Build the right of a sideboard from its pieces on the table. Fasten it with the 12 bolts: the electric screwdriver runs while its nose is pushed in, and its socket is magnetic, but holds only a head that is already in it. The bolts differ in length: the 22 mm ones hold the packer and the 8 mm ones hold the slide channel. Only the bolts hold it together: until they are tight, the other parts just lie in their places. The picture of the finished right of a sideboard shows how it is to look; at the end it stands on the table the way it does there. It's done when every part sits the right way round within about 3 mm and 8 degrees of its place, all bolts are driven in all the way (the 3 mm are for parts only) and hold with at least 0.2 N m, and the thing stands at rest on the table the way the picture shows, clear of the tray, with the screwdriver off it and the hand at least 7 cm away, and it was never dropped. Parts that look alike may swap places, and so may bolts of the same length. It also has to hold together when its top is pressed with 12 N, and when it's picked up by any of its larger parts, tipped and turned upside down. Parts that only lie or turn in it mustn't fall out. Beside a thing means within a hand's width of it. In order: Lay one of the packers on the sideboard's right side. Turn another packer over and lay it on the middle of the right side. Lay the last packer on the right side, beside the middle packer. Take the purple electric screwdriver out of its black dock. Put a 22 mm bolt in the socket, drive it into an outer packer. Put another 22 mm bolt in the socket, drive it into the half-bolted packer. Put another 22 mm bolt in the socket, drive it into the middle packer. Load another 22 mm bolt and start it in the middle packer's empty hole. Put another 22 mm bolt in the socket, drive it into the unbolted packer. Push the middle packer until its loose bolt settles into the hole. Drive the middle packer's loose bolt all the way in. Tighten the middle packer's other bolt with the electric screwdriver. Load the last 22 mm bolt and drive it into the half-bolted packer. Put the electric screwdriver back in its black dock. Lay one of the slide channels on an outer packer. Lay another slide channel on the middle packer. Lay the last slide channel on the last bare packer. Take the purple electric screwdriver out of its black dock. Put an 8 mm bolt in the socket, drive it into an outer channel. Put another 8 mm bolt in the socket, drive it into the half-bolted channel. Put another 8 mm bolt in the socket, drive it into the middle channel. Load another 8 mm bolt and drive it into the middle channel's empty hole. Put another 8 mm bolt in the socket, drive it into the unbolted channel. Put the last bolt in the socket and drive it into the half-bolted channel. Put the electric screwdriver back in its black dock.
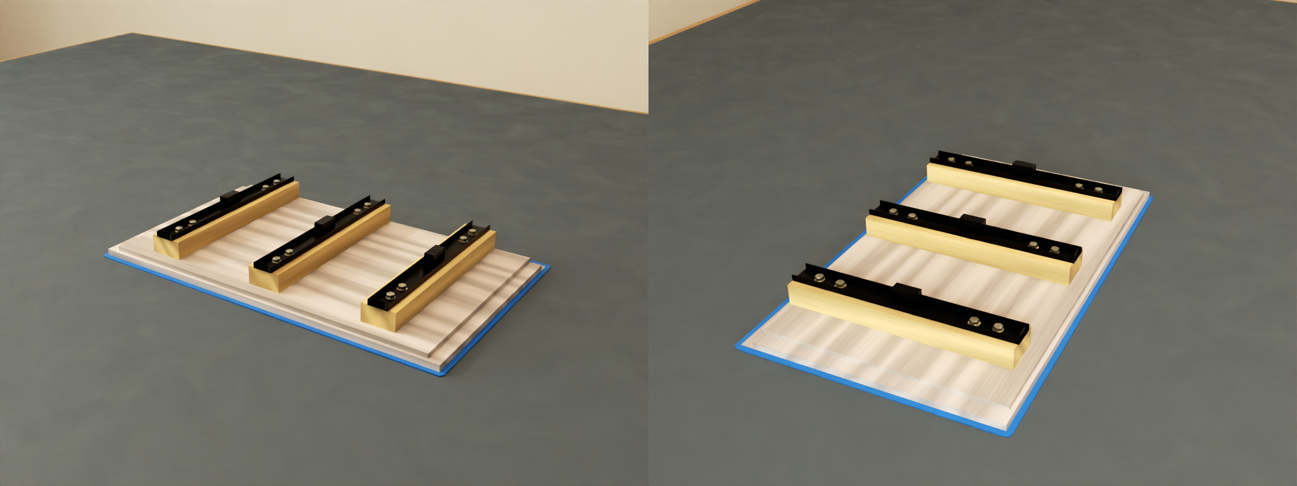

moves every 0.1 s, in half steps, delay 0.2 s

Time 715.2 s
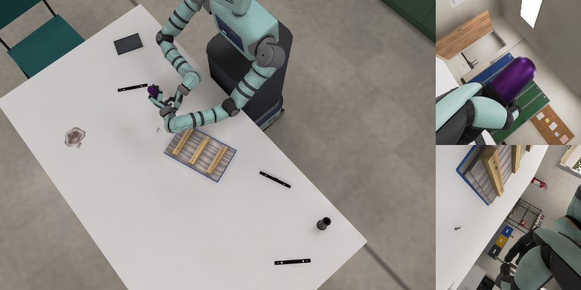C570 R409944462407534487514500401001t515529590i515549592m506537560e409929553 L407901471515475596599507487000t531448587i516472563m504473562e492930456

L502494503
L501490502
L501484502
L501480502m501489486
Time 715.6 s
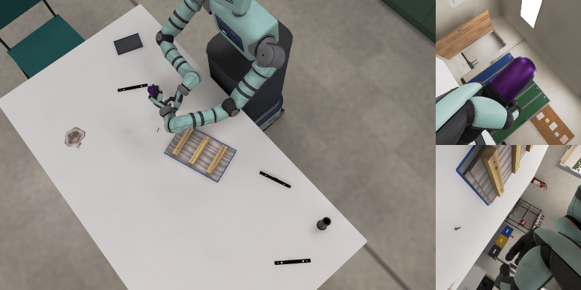C570 R409944462407534487514500401002t515529590i515550592m505537562e409929553 L407900471515475596599507487000t531448587i516472563m504473562e492930456

L501478502
L501476502
L501476502
L501480502
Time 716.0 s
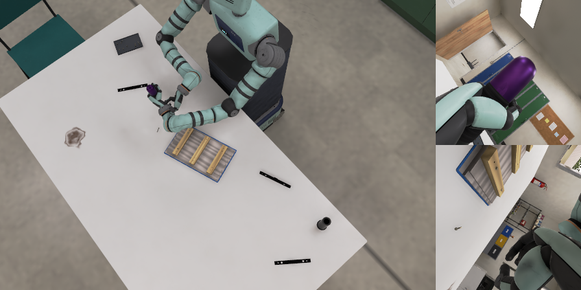C570 R409944462407534487514500401002t515529590i515550592m505537562e409929553 L406896471515475596599507487000t531448587i516472563m505473562e491929455

L501486502
Lm500489486
hold
hold
